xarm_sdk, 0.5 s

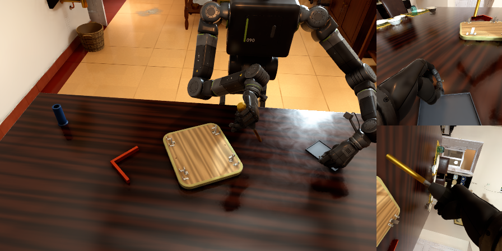R 551 -108 241, 48 -71 -51, 86 51 9, 0, tips 13 54 118, 19 48 125, 5 37 118, -10 39 73, -22 37 70. L 486 264 35, -29 -43 -86, -82 58 -1, 0, tips 18 -39 106, 20 -51 108, 7 -45 64, -10 -42 58, -22 -41 52. Base. Camera 1299 -185 943, -73 -8 -68, -11 99 -1
right.set_servo_cartesian([551.2, -108.0, 240.8, 170.4, 58.7, 112.6])
right.set_gripper_position(0)
right.move_thumb(12.5, 53.5, 118.2)
right.move_index(19.4, 48.4, 124.9)
right.move_middle(5.1, 37.0, 117.7)
right.move_ring(-9.8, 38.7, 73.0)
right.move_little(-22.1, 36.8, 70.3)
left.set_servo_cartesian([485.7, 263.5, 35.2, -179.1, -30.9, -125.7])
left.set_gripper_position(0)
left.move_thumb(17.8, -38.7, 105.7)
left.move_index(19.7, -51.4, 107.6)
left.move_middle(6.6, -44.5, 64.2)
left.move_ring(-10.0, -42.0, 57.7)
left.move_little(-22.0, -40.8, 52.0)
base.move(0.0, 0.0, 0.0)

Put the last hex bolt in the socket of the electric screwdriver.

right.set_servo_cartesian([549.6, -106.1, 235.6, 170.4, 58.2, 112.7])
right.move_thumb(12.5, 63.6, 113.3)
right.move_index(19.5, 34.8, 119.1)
right.move_middle(5.0, 37.6, 118.5)
right.move_ring(-10.0, 39.9, 65.6)
right.move_little(-21.4, 38.7, 59.6)
left.set_servo_cartesian([490.0, 166.1, 63.9, -182.3, -49.7, -111.6])
left.move_thumb(18.6, -42.5, 103.7)
left.move_index(20.2, -48.4, 105.6)
left.move_middle(6.6, -44.6, 64.1)
left.move_ring(-10.1, -42.1, 57.6)
left.move_little(-21.7, -40.8, 51.9)
base.move(-0.1, -0.2, 0.0)
